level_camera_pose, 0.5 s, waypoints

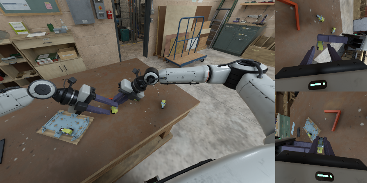R -130 394 328, -72 69 0, 67 71 21, 22. L -133 381 282, 67 71 22, 67 -71 21, 56. Base. Head -18 43. Camera 547, 0 68 73, 100 0 0
R468598332428569500567571521022 L467595321567571522567429521056 B500500500 E500500

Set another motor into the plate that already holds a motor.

R468598332427569501567571521000 L469598321567571523567429521016
